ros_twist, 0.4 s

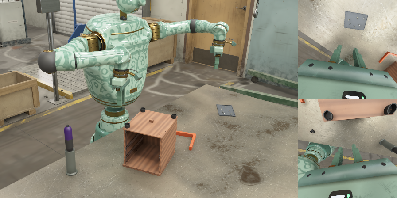R 346 -296 235, 0 -1 -100, 43 -90 1, 28. L 441 401 267, 0 0 -100, 49 -87 0, 36. Base. Camera 1248 -1213 809, -58 71 -40, 77 64 3

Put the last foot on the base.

right_twist: {linear: {x: -0.007, y: 0.191, z: -0.136}, angular: {x: 0.01, y: -0.01, z: 0.61}}
right_gripper: {position: 0.031}
left_twist: {linear: {x: 0.000, y: 0.000, z: 0.000}, angular: {x: 0.00, y: 0.00, z: 0.00}}
left_gripper: {position: 0.036}
cmd_vel: {linear: {x: 0.000, y: 0.000}, angular: {z: 0.000}}
